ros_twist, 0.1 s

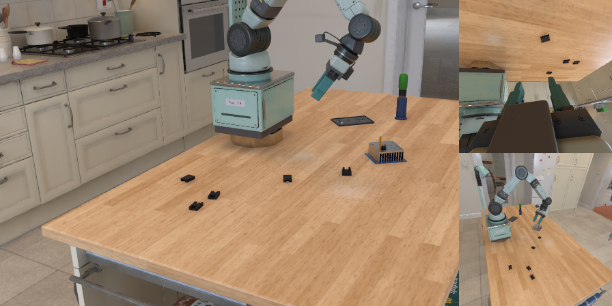R 335 -216 258, -53 -21 -82, 38 -93 0, 52. Camera 955 -1665 642, -51 79 -34, 85 53 -4

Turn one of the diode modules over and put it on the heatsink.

twist: {linear: {x: -0.075, y: -0.149, z: -0.170}, angular: {x: -0.09, y: 0.24, z: 0.14}}
gripper: {position: 0.052}
